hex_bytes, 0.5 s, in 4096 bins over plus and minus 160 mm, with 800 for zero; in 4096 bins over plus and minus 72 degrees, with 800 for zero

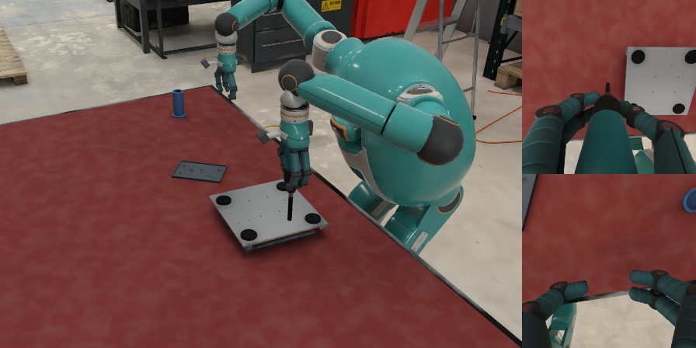R -93 771 1768, 0 100 0, -37 0 93, 47, tips 0 -33 130, 12 31 130, -12 31 131. L 81 671 1096, 0 100 0, -37 0 93, 22, tips 0 20 145, 12 -19 146, -12 -20 146. Base. Camera 913, 1 52 86, 100 -2 0

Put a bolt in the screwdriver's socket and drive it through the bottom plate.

800800800800800800A1A800800800800800800800800800800800800800800800F0880080080080080080080080080078AB71867
